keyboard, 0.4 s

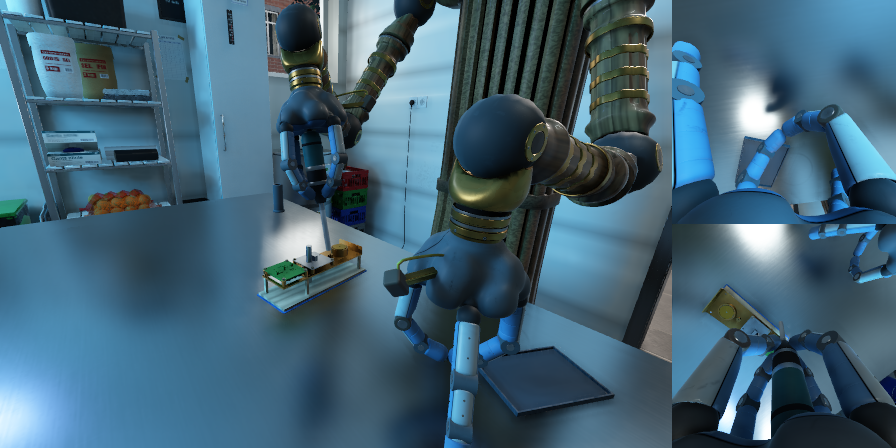R -29 122 568, 14 97 -22, -70 -6 -71, 24, tips 0 -20 177, 21 3 178, -2 24 178, -22 0 177. L 149 296 330, -4 100 4, -96 -5 27, 0, tips 0 9 163, 135 0 166, 0 -10 163, -135 0 167. Base. Camera 345, 0 32 95, 100 -1 0

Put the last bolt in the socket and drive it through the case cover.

R> d15 f3 s7 k8 e9 l10 x15 index 0 -1 0 ring 0 1 0 L> r18 w8 i6 e13 j7
